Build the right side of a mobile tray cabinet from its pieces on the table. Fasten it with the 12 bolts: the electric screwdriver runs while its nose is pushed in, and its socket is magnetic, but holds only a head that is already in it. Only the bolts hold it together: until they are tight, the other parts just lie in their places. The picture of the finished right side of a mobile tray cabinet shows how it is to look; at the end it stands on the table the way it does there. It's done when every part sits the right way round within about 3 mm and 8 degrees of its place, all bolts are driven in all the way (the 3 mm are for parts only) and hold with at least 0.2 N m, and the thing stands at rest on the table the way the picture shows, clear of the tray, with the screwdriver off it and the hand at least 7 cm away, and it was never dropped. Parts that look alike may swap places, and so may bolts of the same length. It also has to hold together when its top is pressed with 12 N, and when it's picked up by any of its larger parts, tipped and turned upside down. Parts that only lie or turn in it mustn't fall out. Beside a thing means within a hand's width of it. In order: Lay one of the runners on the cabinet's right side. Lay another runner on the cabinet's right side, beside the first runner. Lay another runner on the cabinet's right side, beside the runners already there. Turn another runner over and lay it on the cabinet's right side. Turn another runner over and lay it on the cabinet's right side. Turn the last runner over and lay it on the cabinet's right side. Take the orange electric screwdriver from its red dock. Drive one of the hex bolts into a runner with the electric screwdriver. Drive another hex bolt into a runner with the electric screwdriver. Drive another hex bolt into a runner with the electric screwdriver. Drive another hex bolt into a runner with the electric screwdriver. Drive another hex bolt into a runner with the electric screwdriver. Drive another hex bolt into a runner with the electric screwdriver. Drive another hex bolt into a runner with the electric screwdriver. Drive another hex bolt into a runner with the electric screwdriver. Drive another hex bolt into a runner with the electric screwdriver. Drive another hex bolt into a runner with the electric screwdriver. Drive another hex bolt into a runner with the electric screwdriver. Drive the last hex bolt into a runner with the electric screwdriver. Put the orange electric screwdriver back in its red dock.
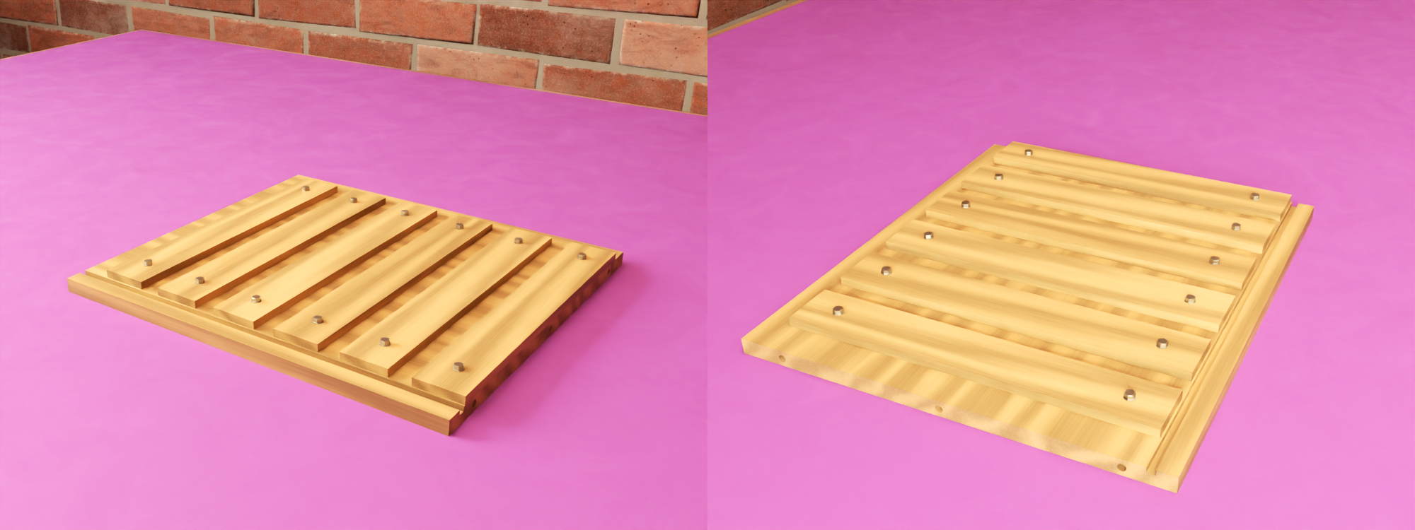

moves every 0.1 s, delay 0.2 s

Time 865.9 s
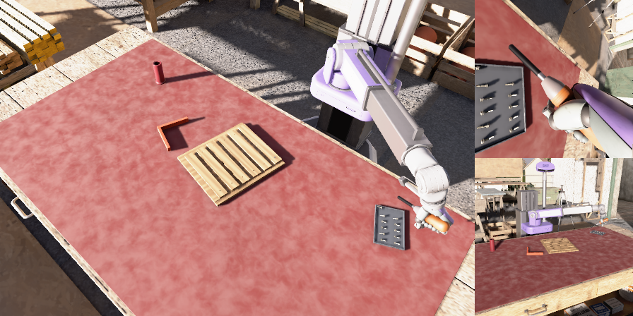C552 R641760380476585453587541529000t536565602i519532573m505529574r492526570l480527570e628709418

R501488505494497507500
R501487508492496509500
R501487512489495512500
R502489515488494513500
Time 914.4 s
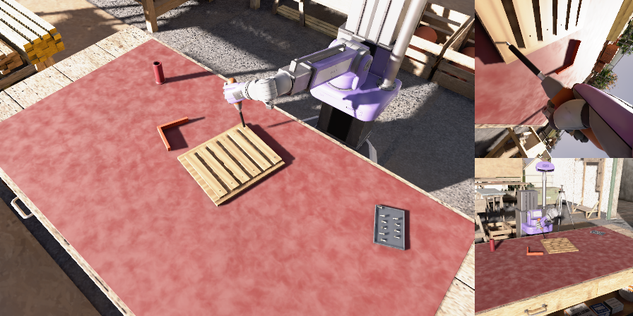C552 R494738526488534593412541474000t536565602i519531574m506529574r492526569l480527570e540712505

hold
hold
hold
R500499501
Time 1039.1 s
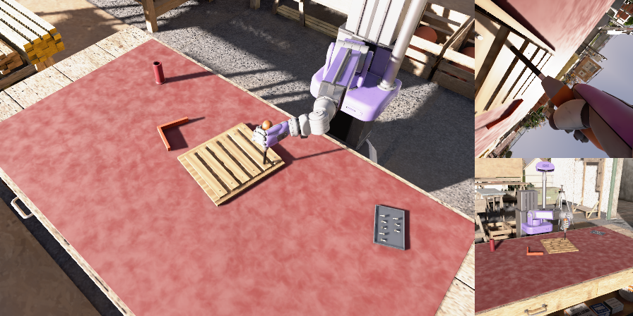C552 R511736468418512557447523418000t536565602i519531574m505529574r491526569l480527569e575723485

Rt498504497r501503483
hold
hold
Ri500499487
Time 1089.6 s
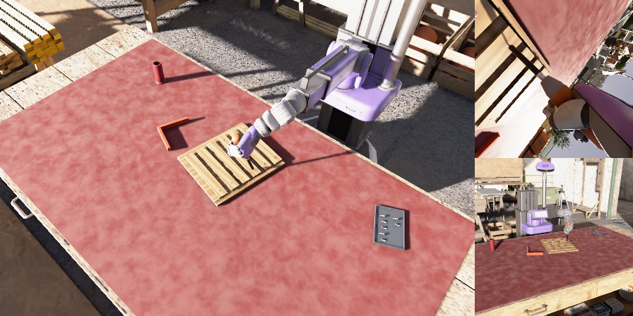C552 R488738451411534529486541410000t536566601i519531573m505529574r492526569l480527569e549711480

R506495503497500505500
R511494507495500509500i502499489
R515494509494500512500t498505498l503500484
R518496510493500514500
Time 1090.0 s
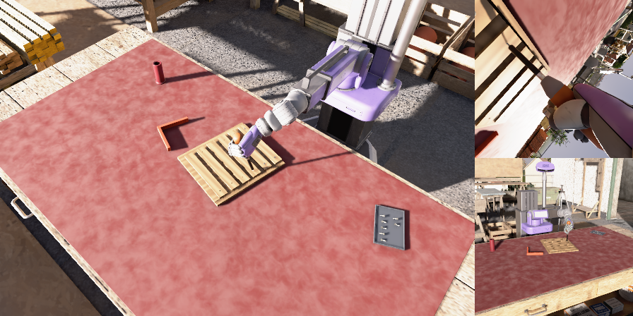C552 R490737451409530528484537409000t536566601i519531573m506529574r492526569l480527569e552713482

R520497510493500514500l503500483
R517498509494500511500t498505497i501499489
R512501506496500508500
R506501504
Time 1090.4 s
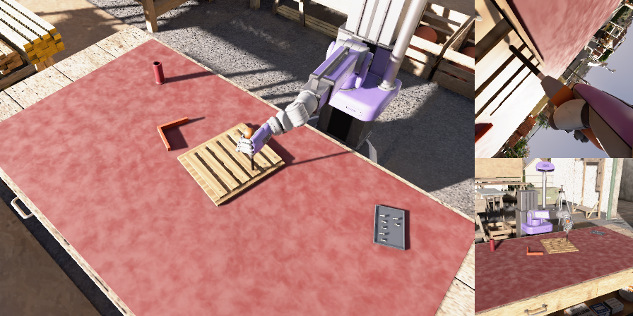C552 R497735455405516526478525406000t537565602i519531574m506529574r492526569l480527569e562720489

R503501502500500502500m499500498
hold
R501501499
hold
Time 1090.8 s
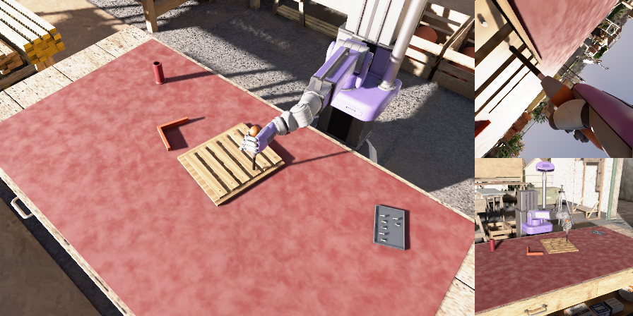C552 R498735456404512526478523405000t537565602i519531574m505529574r492526569l480527569e564722490

R501500499
R499500501i500500488
R498500503m501500498
R498500504
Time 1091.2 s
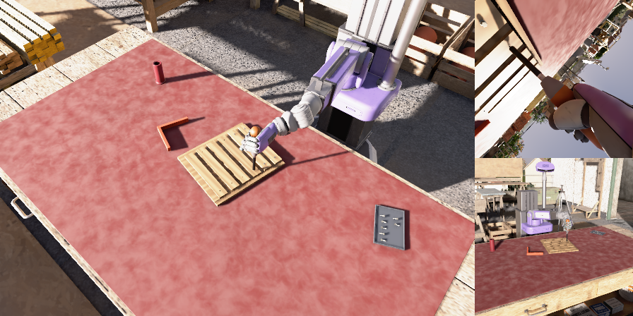C552 R499735455404512526478523405000t537565602i519531574m505529574r492526569l480527569e564722490

R499499503
R501499501r500503484
R502500500
R502500499
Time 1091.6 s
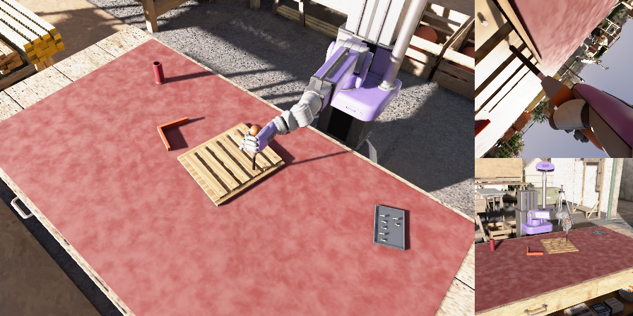C552 R498734456404512526478523405000t536565602i519532574m506529574r492526569l480527569e564722490

hold
R500499500i501499488
R498499499
R497500500
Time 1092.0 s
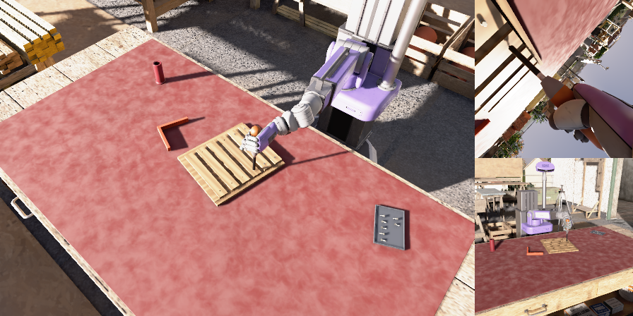C552 R499734455404512526477523405000t536565602i519532574m506529574r492526569l480527569e565722490

hold
R499499502l504500483
R500499502
R501499502
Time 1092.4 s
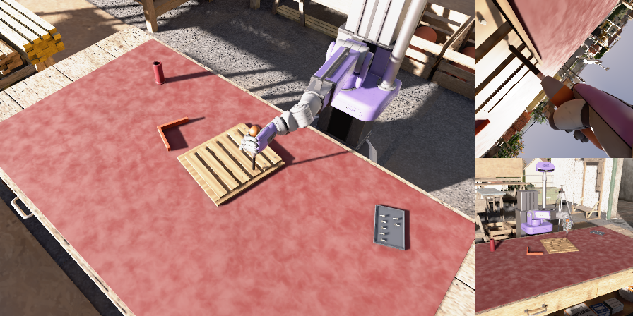C552 R498734455404512526478524405000t536565602i519532574m506529574r492526569l480527569e564722490

hold
Rm499499498l503500483
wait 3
Rt497504498
hold
Ri502499488m501500497
R500501501
R499502501
hold
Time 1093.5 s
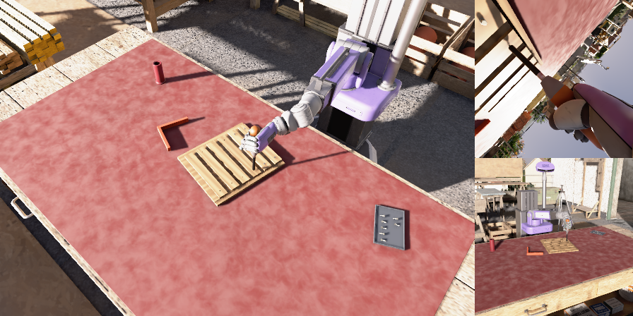C552 R498734456404512526477523405000t536565602i519532574m505529574r492526569l480527569e564722490

R499502501i501499488m500500498
R499502501l503500484
R499502501
hold
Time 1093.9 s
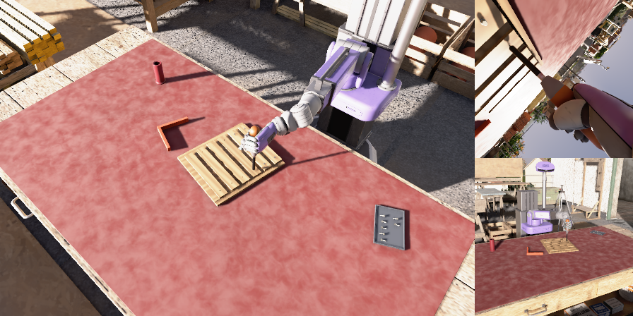C552 R498735456404513526478523405000t536565602i519532574m506529574r492526569l480527569e564722490

hold
R500502501
Rt498504498
Rl502500484
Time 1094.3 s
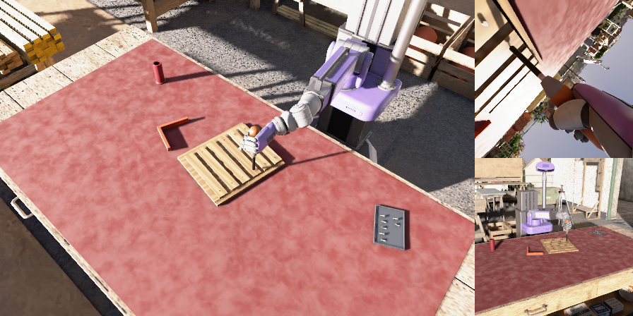C552 R498735456404513526478523405000t536565602i519532574m506529574r492526569l480527569e564722490

hold
hold
hold
Rl503500483
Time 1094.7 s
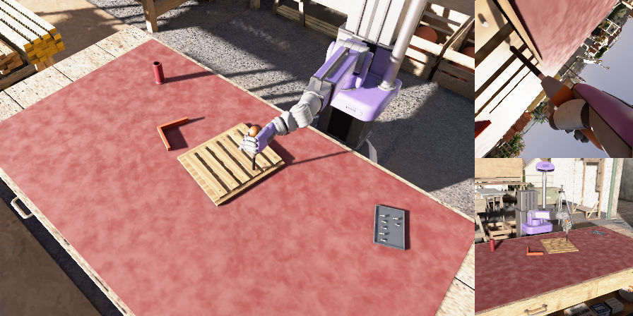C552 R498735456404513526478523405000t536565602i519532574m506529574r492526569l479527569e564722490

Rt498505497m500501498
hold
hold
hold
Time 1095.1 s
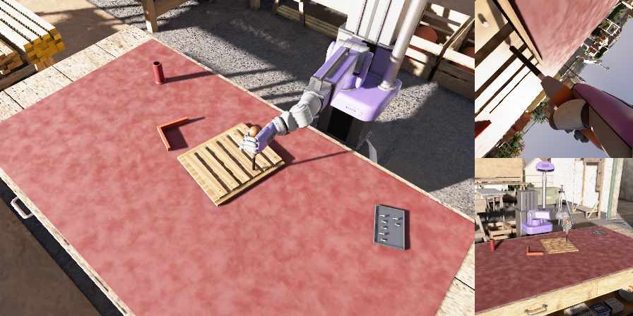C552 R498735456404513526478523405000t536565602i519532574m506529574r492526569l480527569e564722490

Rm500500498l503500483
hold
hold
hold
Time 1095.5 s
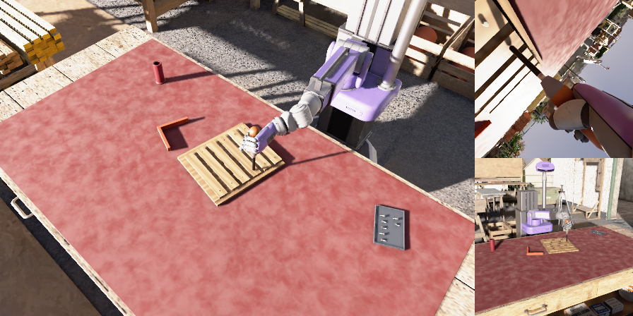C552 R498735456404513526478523405000t536565602i519532574m506529574r492526569l480527569e564722490

R500502501
Rl504500483
R500503501m500499498
Ri500498488
Rl503500483
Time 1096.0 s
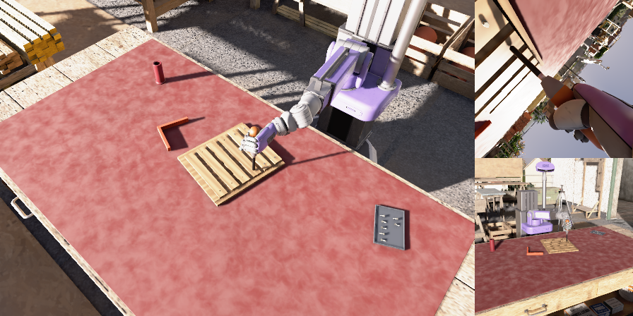C552 R498735456404513526478523405000t536565602i519532574m506529574r492526569l480527569e564723490

R499501500
hold
R500502501
R500502501i501499488
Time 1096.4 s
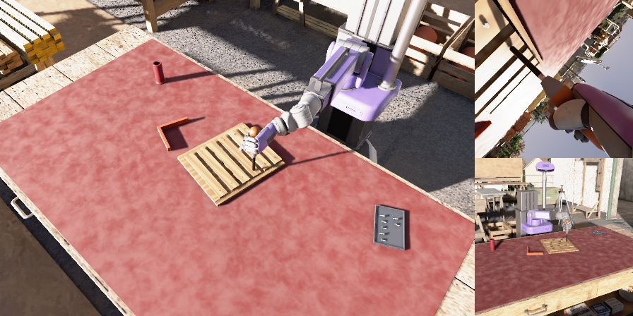C552 R498736456404513526478523405000t536565602i519531574m505529574r492526569l480527569e564723490

hold
hold
hold
R500502501
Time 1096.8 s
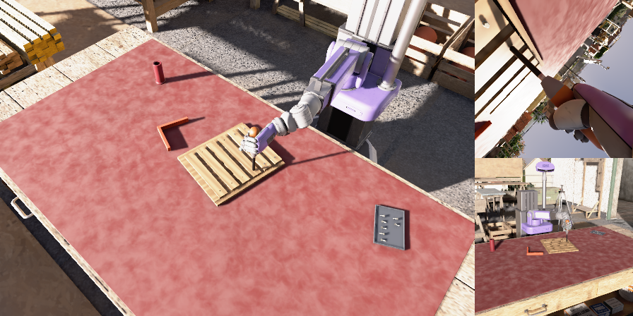C552 R498736456404513526478523405000t536565602i519531574m505529574r492526569l480527569e564723490

hold
Rt499504497
hold
hold
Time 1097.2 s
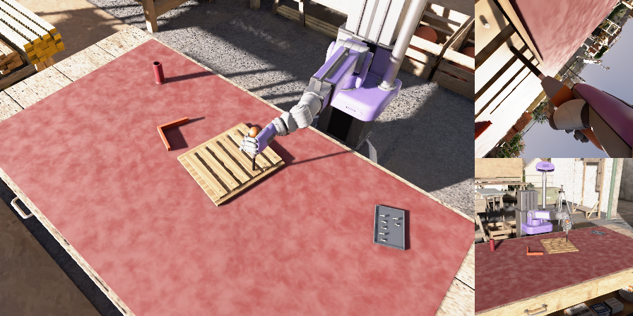C552 R498736456404513526478523405000t536565602i519531574m505529574r492526569l480527569e564723490

Rm500500497
R500502501
hold
Ri502499488
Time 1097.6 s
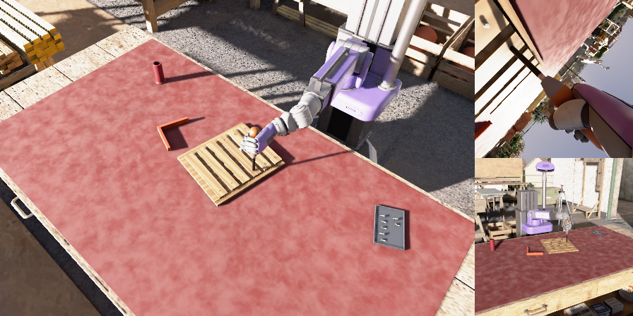C552 R498736456404513526478523405000t537565601i519531574m505529574r492526569l480527569e564723490

hold
hold
Rt498505498i501499488r500503483
Rl503500484
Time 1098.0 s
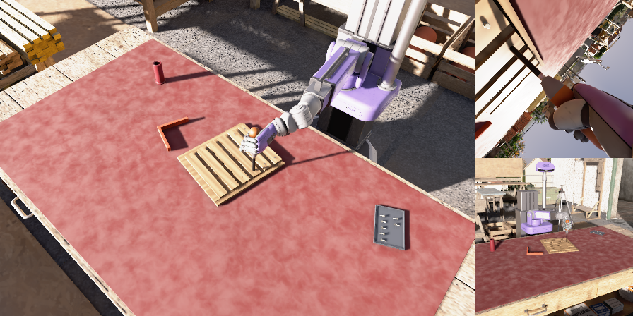C552 R498736456404513525478523405000t537565601i519531574m505529574r492526569l480527569e564723490

hold
hold
hold
hold
Rm501500498
hold
Ri500500488
Rt497505497m500500498
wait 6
Ri501499488
hold
Rm499500498
hold
hold
Rm500500498
Ri502500488
hold
hold
Rm501500498
hold
hold
hold
hold
hold
Ri501499488
hold
hold
Rr501503482
hold
Rm500500498
Ri501499487
hold
hold
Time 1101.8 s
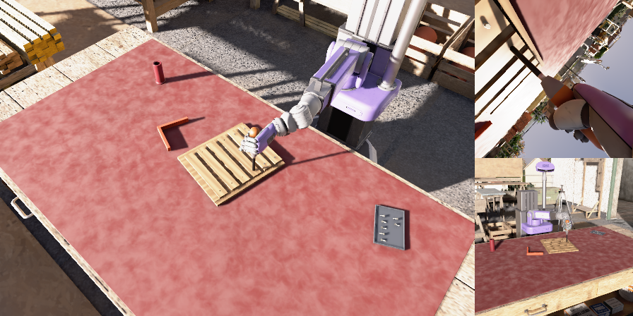C552 R498736456404513526478523405000t536565602i519532574m506529574r492526569l480527569e564723490

Rr500503482
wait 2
Rm499500498
hold
R499501500500500500500
R497500499501500498500
R492501497502500493500
R485504495504500488500m501500498r500502482
R480507494505500484500
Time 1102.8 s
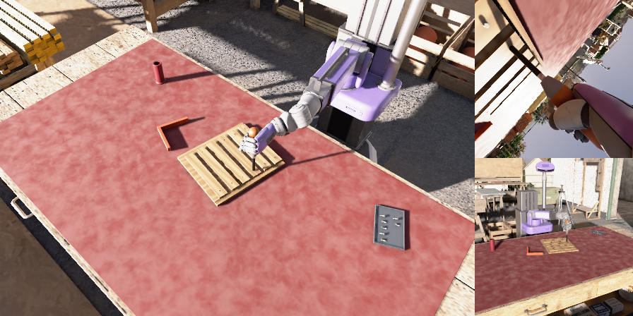C552 R497736455405516526478525406000t536565602i519532574m505529574r492526569l480527569e562721489

R479510494505500482500
R479511495504500482500
R480511496504500482500
R484509497503500485500i500499487
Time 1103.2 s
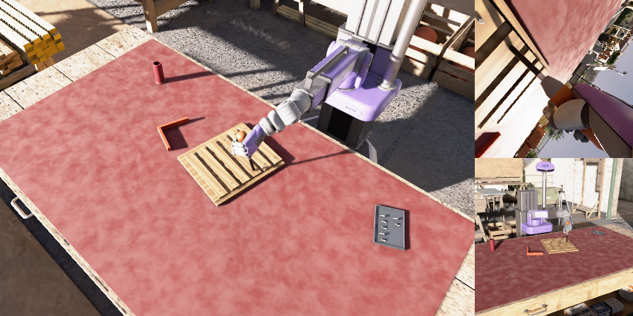C552 R490740453410533528484535408000t536565602i519531574m506529574r492526569l480527569e553716485

R489506498502500488500
R493500500501500492500r499503483
R496495500501500496500
R500491499500500498500
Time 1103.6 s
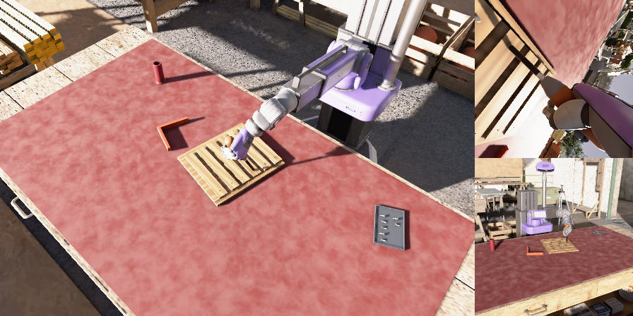C552 R484744452418549530492542410000t536565602i519532573m506529574r492526569l480527569e540710481

R505490497500499499500i501499487
R515488493499496499500r500503483
R526487487499493500500
R537487481499491500500m500499497
